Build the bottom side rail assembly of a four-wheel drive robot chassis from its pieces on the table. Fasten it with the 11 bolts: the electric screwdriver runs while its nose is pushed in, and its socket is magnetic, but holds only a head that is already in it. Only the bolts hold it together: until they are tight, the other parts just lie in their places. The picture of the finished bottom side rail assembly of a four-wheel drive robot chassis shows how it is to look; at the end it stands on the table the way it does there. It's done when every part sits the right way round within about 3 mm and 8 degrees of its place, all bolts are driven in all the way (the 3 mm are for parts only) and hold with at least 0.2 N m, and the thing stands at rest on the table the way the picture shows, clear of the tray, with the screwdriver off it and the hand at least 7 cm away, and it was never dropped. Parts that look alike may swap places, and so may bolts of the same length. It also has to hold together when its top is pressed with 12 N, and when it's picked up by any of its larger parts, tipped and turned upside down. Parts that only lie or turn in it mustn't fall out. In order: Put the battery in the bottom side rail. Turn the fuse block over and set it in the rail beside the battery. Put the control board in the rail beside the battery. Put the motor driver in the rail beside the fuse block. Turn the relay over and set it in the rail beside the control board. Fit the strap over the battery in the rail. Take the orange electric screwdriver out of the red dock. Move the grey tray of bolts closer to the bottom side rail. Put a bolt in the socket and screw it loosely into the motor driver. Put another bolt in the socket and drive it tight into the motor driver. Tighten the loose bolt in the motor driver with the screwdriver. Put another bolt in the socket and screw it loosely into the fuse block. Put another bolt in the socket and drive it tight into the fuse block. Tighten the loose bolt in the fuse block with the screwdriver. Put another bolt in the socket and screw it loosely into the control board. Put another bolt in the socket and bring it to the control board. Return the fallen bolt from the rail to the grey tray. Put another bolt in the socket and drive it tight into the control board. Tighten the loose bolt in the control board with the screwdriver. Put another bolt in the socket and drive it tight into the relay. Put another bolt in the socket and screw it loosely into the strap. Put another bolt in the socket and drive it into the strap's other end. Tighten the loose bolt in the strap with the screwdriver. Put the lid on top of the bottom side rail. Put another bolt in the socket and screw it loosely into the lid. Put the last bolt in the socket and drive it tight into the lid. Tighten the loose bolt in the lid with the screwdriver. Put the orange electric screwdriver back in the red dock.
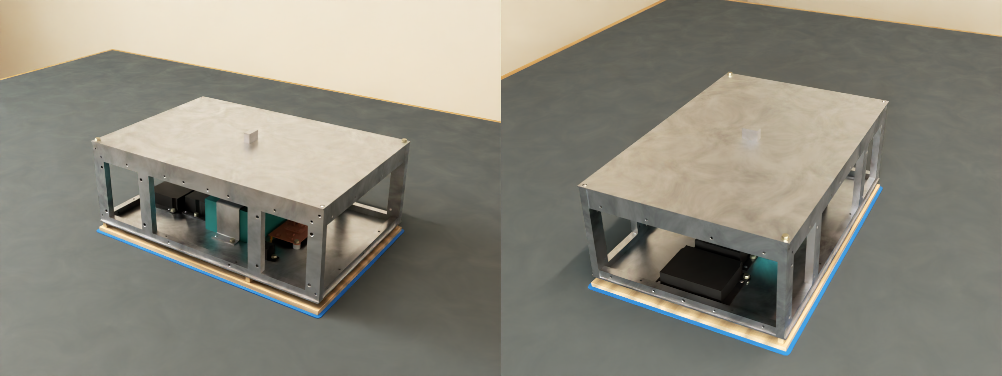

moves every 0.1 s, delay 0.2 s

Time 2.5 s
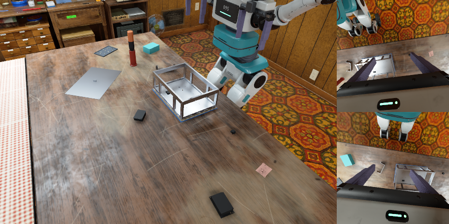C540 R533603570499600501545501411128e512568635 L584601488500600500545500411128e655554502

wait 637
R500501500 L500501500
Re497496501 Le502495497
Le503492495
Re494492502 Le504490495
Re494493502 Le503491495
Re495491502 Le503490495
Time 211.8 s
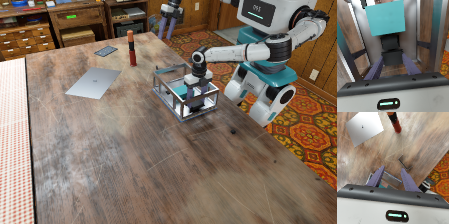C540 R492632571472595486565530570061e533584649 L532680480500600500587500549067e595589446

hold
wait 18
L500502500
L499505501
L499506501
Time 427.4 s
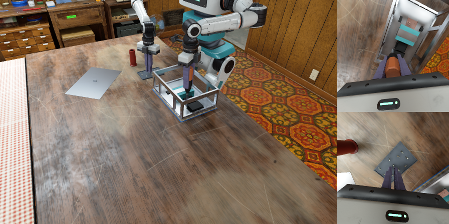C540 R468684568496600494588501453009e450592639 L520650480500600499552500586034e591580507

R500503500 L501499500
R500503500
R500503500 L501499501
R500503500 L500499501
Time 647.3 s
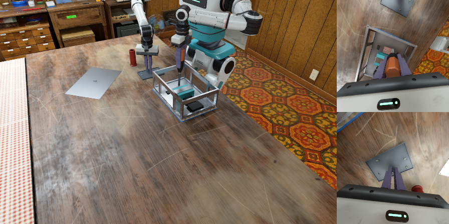C540 R467687574502600507401501512010e450595639 L513650526499600501552500586034e587588507

hold
hold
hold
hold
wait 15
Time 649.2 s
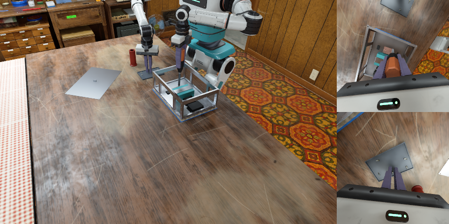C540 R467687574502600507401501512010e450595639 L513650526499600501552500586034e587588507

hold
hold
hold
hold
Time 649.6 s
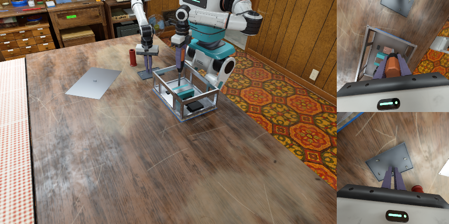C540 R467687574502600507401501512010e450595639 L513650526499600501552500586034e587588507

hold
hold
hold
hold
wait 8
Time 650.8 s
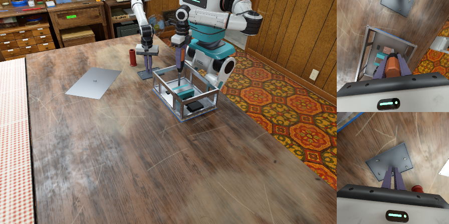C540 R467687574502600507401501512010e450595639 L513650526499600501552500586034e587588507

hold
hold
hold
hold
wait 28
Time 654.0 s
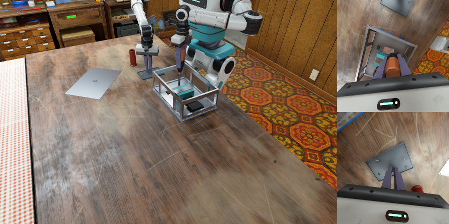C540 R467687574502600507401501512010e450595639 L513650526499600501552500586034e587588507

hold
hold
hold
hold
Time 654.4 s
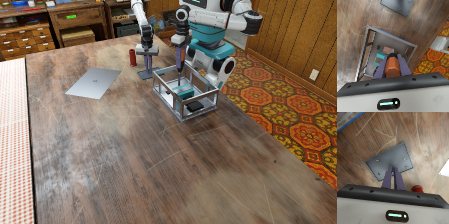C540 R467687574502600507401501512010e450595639 L513650526499600501552500586034e587588507

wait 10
L500499500
hold
L500498500
hold
hold
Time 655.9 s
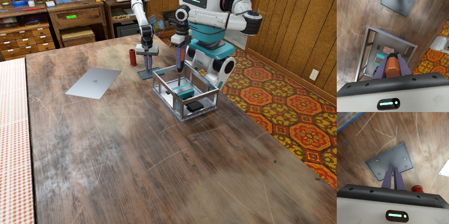C540 R467687574502600507401501512010e450595639 L513650526499600500552500586034e587588507

hold
L501497500
hold
hold
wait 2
